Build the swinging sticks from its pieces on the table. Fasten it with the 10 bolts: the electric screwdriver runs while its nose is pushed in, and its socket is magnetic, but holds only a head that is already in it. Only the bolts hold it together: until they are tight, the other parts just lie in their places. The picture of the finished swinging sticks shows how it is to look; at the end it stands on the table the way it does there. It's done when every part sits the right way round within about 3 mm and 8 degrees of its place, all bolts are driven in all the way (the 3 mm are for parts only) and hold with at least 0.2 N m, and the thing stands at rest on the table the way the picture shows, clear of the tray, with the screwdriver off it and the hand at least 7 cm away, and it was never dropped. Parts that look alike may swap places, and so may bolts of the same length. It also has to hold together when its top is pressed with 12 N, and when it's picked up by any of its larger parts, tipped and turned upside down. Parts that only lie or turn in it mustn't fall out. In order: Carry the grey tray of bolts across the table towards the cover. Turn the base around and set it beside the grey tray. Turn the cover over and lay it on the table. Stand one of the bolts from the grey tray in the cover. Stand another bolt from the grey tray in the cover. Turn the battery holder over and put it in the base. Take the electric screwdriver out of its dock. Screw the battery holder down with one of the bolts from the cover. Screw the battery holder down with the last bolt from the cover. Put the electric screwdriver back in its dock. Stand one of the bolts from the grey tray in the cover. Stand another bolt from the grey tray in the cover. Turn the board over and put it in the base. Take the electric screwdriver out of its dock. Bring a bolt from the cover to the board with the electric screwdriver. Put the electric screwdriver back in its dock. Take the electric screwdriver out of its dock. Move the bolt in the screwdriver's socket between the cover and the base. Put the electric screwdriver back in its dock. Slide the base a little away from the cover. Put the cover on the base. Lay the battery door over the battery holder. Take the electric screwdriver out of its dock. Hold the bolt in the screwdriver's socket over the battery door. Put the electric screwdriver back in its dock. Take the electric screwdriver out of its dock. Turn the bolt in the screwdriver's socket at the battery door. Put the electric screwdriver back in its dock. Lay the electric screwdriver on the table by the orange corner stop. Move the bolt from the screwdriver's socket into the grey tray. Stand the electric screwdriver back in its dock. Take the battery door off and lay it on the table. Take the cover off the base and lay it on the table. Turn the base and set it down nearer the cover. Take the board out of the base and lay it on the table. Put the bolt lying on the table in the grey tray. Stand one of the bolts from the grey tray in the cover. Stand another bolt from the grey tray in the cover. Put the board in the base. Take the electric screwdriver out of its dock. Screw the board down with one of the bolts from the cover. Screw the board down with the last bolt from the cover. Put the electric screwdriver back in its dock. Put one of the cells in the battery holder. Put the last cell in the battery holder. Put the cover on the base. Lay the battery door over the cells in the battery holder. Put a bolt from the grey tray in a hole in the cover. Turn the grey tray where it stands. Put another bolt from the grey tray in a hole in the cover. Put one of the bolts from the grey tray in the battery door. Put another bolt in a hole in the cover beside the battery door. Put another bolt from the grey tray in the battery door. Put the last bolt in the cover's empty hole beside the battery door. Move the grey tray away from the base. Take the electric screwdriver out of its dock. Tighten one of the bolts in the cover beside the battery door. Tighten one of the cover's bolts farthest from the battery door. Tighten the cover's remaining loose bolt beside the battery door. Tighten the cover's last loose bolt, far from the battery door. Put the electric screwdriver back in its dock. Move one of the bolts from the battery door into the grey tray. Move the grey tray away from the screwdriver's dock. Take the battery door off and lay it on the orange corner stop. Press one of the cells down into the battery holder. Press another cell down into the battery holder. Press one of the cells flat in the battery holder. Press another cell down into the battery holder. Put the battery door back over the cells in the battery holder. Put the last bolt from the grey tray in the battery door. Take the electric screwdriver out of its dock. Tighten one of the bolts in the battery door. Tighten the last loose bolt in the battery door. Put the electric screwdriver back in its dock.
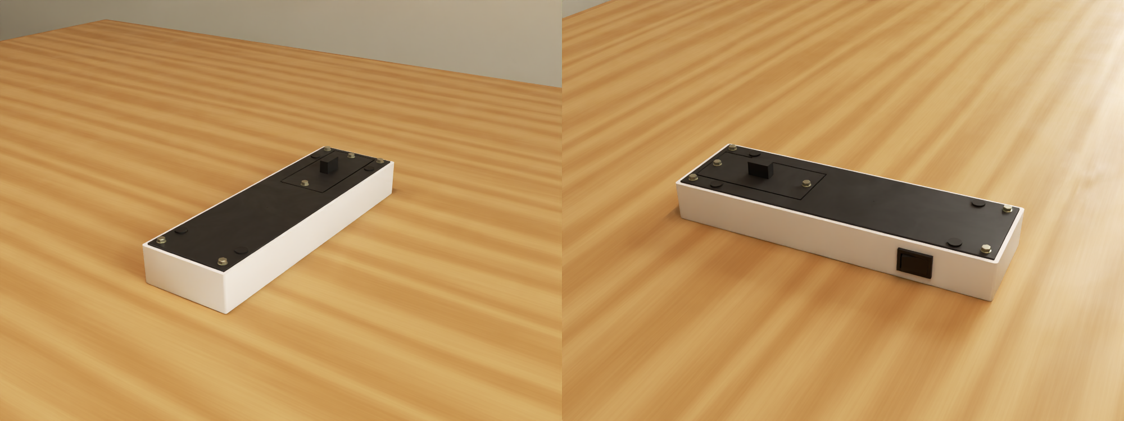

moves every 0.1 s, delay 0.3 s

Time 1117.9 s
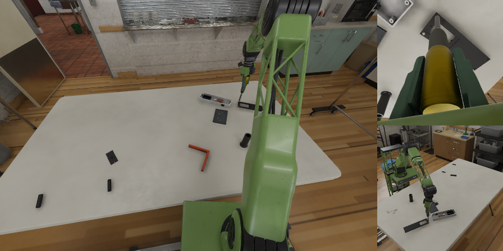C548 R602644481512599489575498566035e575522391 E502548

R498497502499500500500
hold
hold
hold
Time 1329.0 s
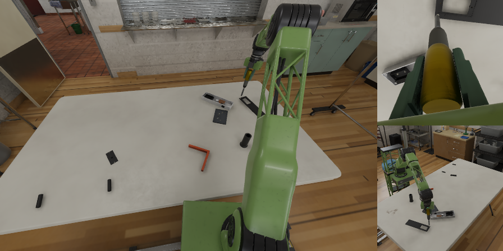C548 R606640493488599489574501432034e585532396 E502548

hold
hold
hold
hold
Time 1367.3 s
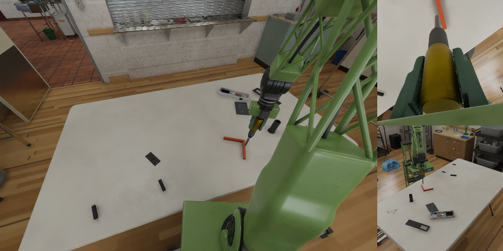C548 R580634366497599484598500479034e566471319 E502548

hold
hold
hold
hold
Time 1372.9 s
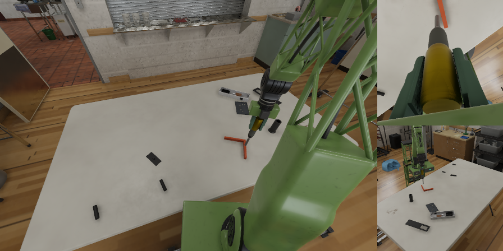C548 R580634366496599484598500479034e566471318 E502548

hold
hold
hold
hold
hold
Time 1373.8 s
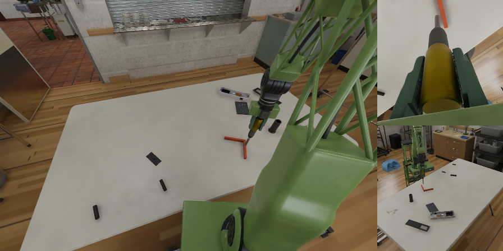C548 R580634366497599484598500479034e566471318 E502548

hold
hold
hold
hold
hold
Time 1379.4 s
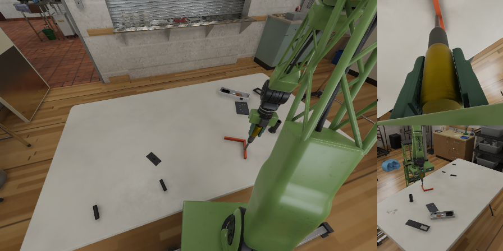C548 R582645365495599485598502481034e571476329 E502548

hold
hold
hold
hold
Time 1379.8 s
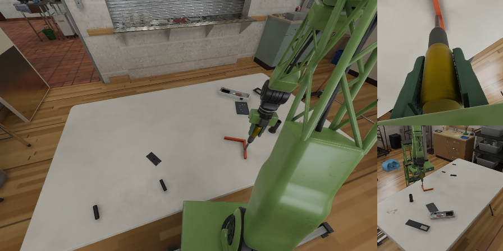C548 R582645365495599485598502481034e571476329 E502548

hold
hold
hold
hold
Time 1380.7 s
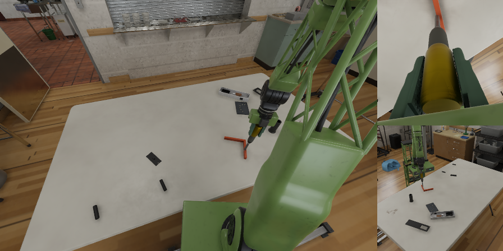C548 R582645365496599485598502481034e571476329 E502548

hold
hold
hold
hold
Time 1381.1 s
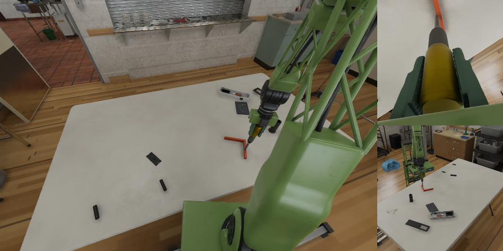C548 R582645365495599485598502481034e571476329 E502548

hold
hold
hold
hold
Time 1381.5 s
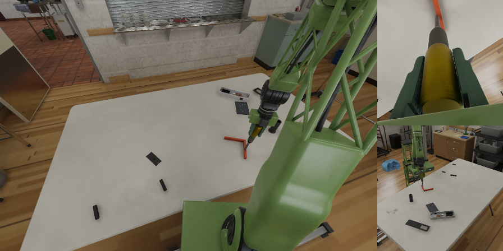C548 R582645365495599485598502481034e571476329 E502548

hold
hold
hold
R502499500
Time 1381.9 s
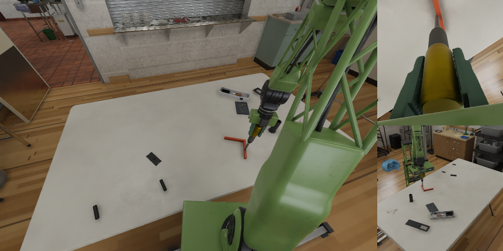C548 R582645365495599485598502481034e571476329 E502548

R503499499
R503499499
R504499499
R504499498
R503499497
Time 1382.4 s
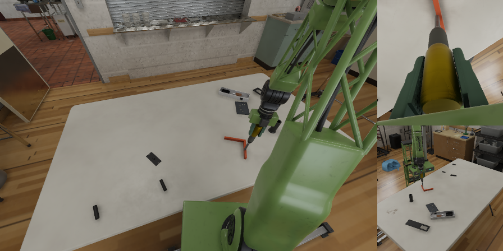C548 R583645365495599485598502481034e571476329 E502548

R502499496
R502499496
R502499496
R502499499
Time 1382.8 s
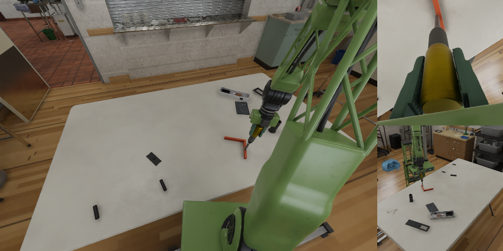C548 R583645365494599486598504481034e572476328 E502548

R503499501
R503499502
R503499503
R503499503
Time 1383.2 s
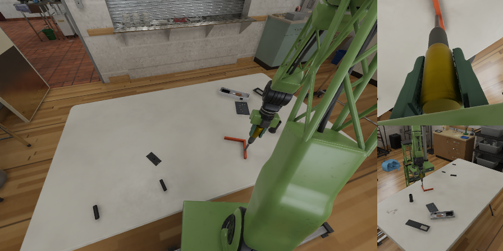C548 R583645364494599486598503481034e572476328 E502548

R504500503
R504500503
hold
R503499498
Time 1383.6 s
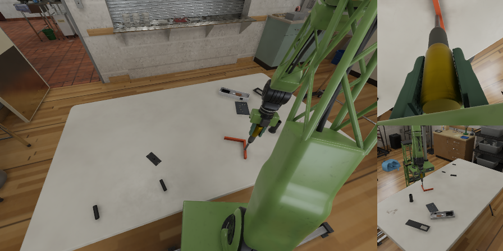C548 R583645365494599485598503481034e572476329 E502548

R503499496
R503499495
hold
hold
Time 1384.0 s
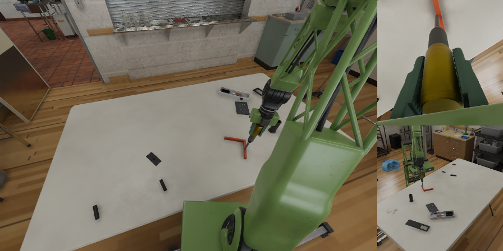C548 R583645366494599486598504481034e572476329 E502548

R503500498
hold
hold
hold
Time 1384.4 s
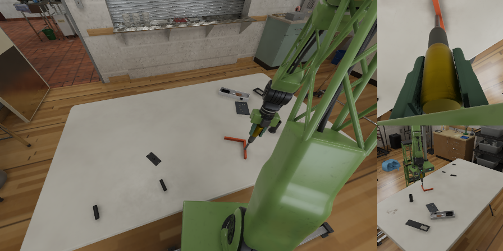C548 R583645365493599486598504481035e572476328 E502548

hold
hold
hold
hold
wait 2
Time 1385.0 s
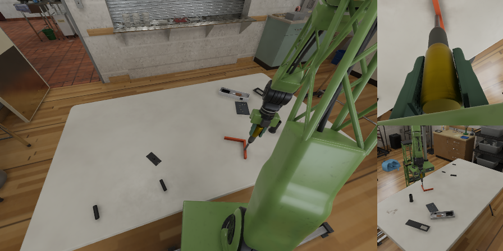C548 R583646365493599486598504481035e572476328 E502548

hold
hold
hold
hold
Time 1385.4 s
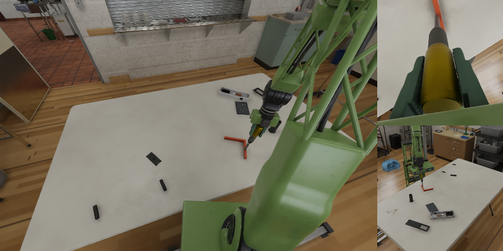C548 R583646365493599486598504481035e572476329 E502548

hold
hold
hold
hold
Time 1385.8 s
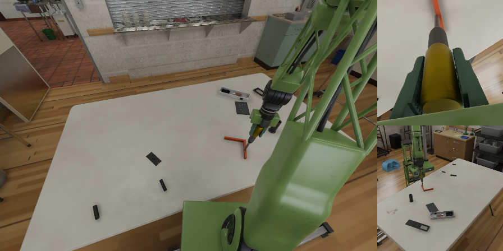C548 R583646365493599486598504481035e572476329 E502548

hold
hold
hold
hold
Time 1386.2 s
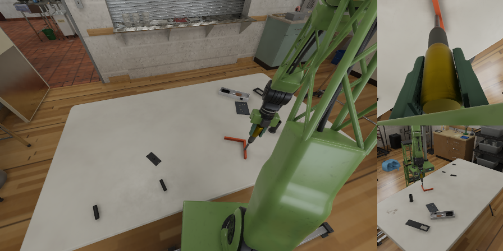C548 R583646365494599486598504481035e572476329 E502548

hold
hold
hold
hold
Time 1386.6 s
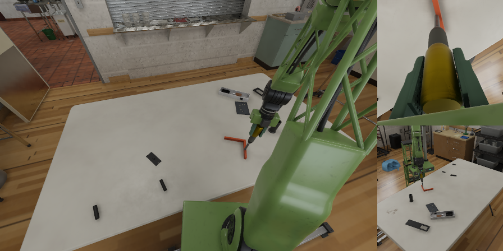C548 R583646365494599486598504481035e572476329 E502548

hold
hold
hold
hold
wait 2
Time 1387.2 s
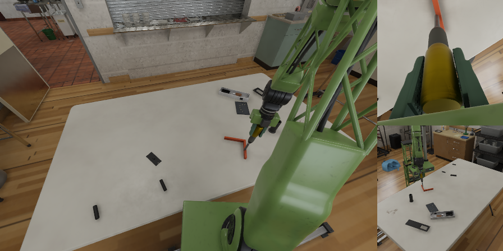C548 R583646365494599486598504481035e572476329 E502548

hold
hold
hold
hold
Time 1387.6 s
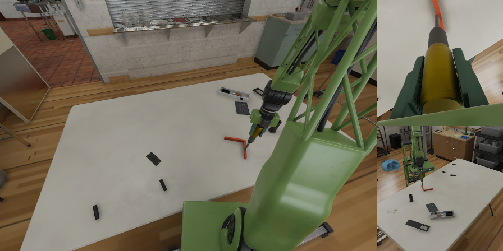C548 R583646365494599486598504481035e572476329 E502548

hold
hold
hold
hold
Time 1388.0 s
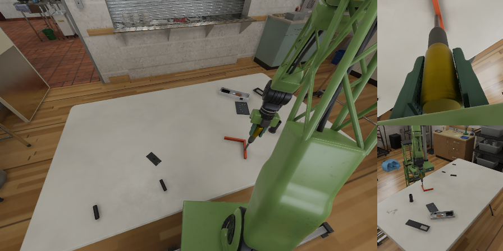C548 R583646365494599486598504481035e572476329 E502548

hold
hold
hold
hold
hold
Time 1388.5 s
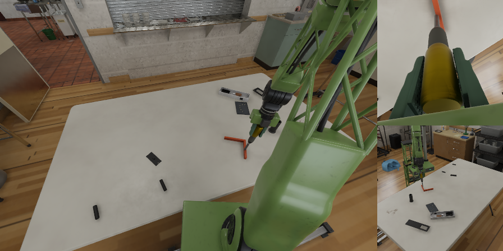C548 R583646365494599486598504481035e572476329 E502548

R501499499
R500499500
R499499500
R498499500
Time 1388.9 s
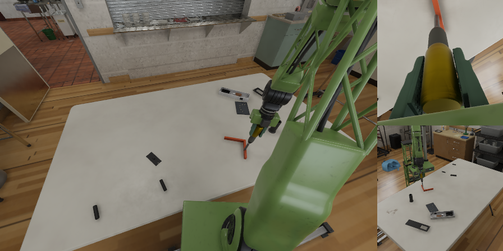C548 R583646365494599486598504481035e572476329 E502548

R497499500
R496500501
R497497501
R498492501
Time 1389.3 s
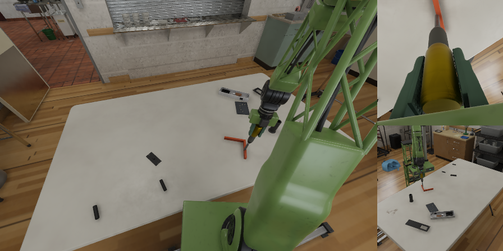C548 R582646365495599485598502481034e571476329 E502548

R504491499
R513494497
R516497496
R511500497
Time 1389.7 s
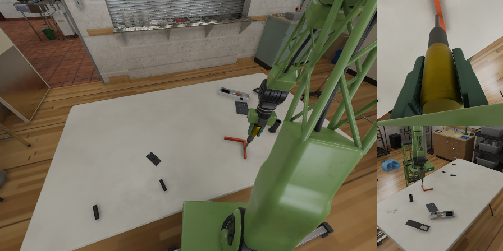C548 R581644365497599485598500481034e569475328 E502548

R506503499
R502504499
R500504499
R500502500
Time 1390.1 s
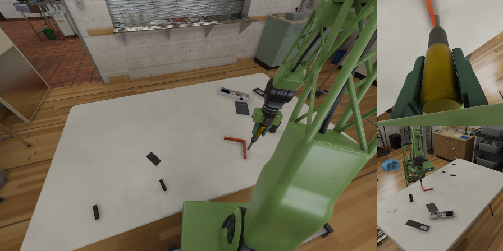C548 R586643364497599485598500481034e572475326 E502548

hold
R500499500
hold
hold
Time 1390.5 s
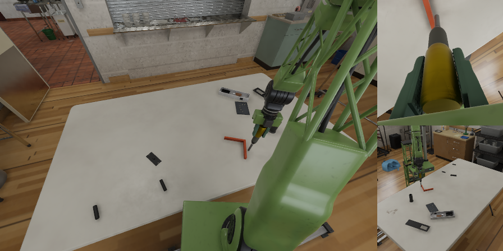C548 R587645364497599485598500481034e573476328 E502548

hold
hold
hold
hold
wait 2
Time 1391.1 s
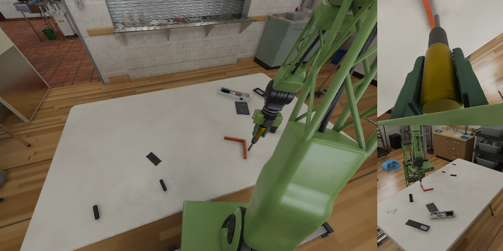C548 R587645364497599485598500481034e573476328 E502548

hold
hold
hold
hold
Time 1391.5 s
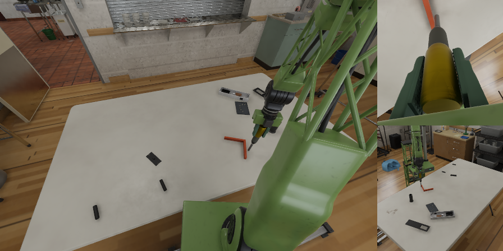C548 R587645364497599485598500481034e573476328 E502548

hold
hold
hold
hold
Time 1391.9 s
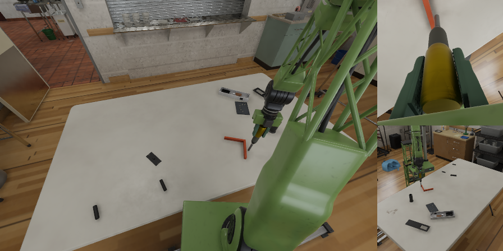C548 R587645364497599485598500481034e573476328 E502548

hold
hold
hold
hold
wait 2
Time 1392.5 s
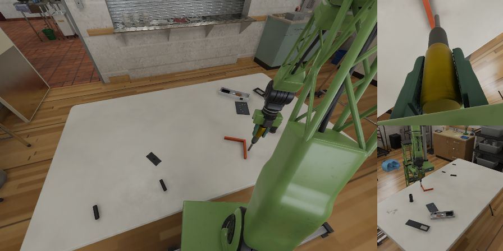C548 R587645364497599485598500481034e573476328 E502548

hold
hold
hold
hold
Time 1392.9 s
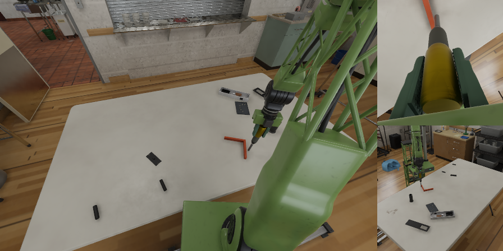C548 R587645364497599485598500481034e573476328 E502548

hold
hold
hold
hold
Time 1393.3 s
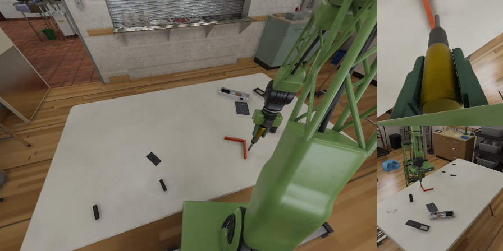C548 R587645364497599485598500481034e573476328 E502548

hold
hold
hold
hold
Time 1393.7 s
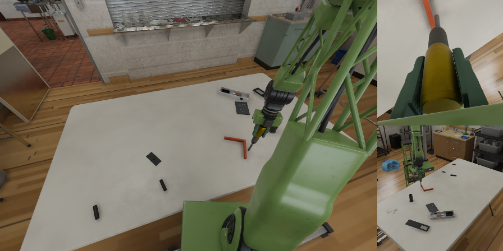C548 R587645364497599485598500481034e573476328 E502548

hold
hold
hold
hold
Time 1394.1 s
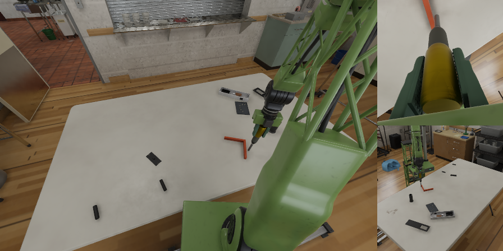C548 R587645364497599485598500481034e573476328 E502548

hold
R499499501
R498500501
R497500501
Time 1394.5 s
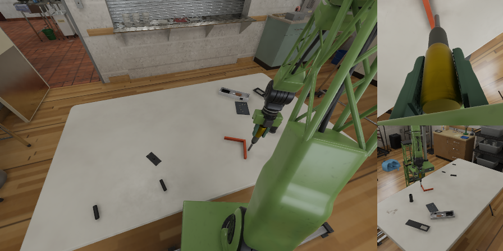C548 R587645364497599485598500481034e573476328 E502548

R497499501
R497498501
R498499500
R498499500
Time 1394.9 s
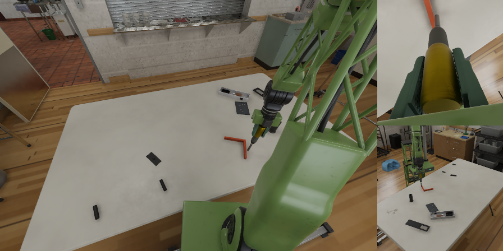C548 R586645364497599485598500481034e572476328 E502548

R499499501499500500500
R498499501
hold
R497499500
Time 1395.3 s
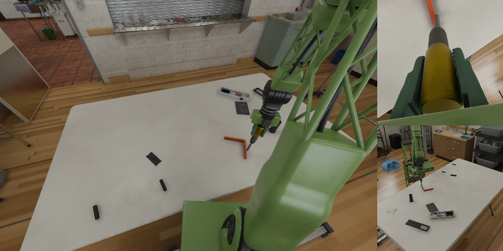C548 R585645364497599485598500481034e572476328 E502548

R497498500
R497498500
R497499500
hold
